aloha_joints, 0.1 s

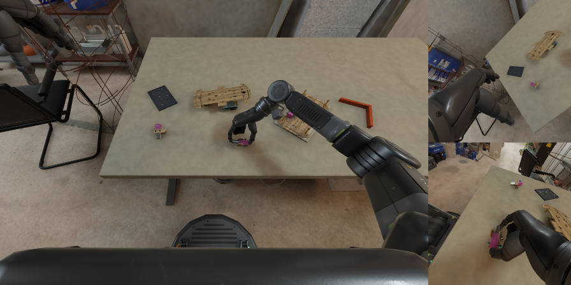R joints 56 33 -62 80 97 -76 -39, 442 -103 36, -35 2 -94, 16 99 -4, 37, tips 15 12 124, 15 84 125, 7 45 63, -10 43 56, -22 41 51. L joints 85 70 -40 116 85 -98 31, 412 329 386, 0 0 -100, -98 17 0, 96, tips 15 12 123, 21 -106 124, 4 -106 125, -13 -107 122, -28 -104 102. Torso joints 272. Base. Head 0 55. Camera 91 1 587, 53 0 -85, 0 -100 0
[1.479, 1.230, -0.692, 2.024, 1.484, -1.717, 0.538, 1.00, 0.015, 0.012, 0.123, 0.021, -0.106, 0.124, 0.004, -0.106, 0.125, -0.013, -0.107, 0.122, -0.028, -0.104, 0.102, 0.986, 0.583, -1.076, 1.391, 1.695, -1.328, -0.689, 0.39, 0.015, 0.012, 0.124, 0.015, 0.084, 0.125, 0.007, 0.045, 0.063, -0.010, 0.043, 0.056, -0.022, 0.041, 0.051, 0.272, 0.000, 0.000, 0.000, 0.001, 0.959]

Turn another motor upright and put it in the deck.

[1.479, 1.230, -0.692, 2.024, 1.484, -1.717, 0.538, 1.00, 0.015, 0.012, 0.123, 0.021, -0.106, 0.124, 0.004, -0.106, 0.125, -0.013, -0.107, 0.122, -0.028, -0.104, 0.102, 0.998, 0.512, -1.065, 1.199, 1.791, -1.426, -0.651, 0.23, 0.016, 0.030, 0.122, 0.016, 0.067, 0.124, 0.007, 0.045, 0.063, -0.010, 0.044, 0.056, -0.021, 0.041, 0.051, 0.272, 0.000, 0.000, 0.000, 0.001, 0.959]
